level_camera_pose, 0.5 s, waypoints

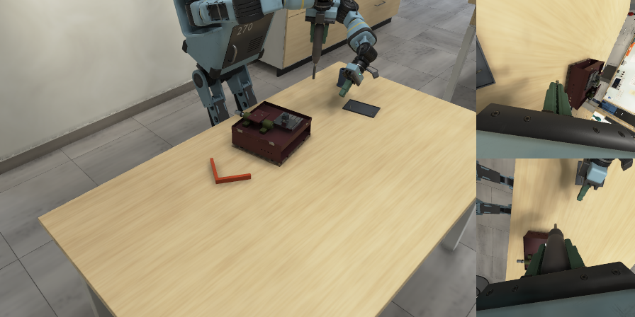R 309 634 1545, 0 100 0, 96 0 -27, 36. L 450 895 1581, -52 66 -54, -49 -75 -45, 2. Base. Camera 1768, 0 62 78, 100 0 0
R577659636500600500596500473036 L613724645448566446451425455002 B500500500

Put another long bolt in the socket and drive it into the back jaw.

R577658636500600500596500473000 L596718641434538435432434532000
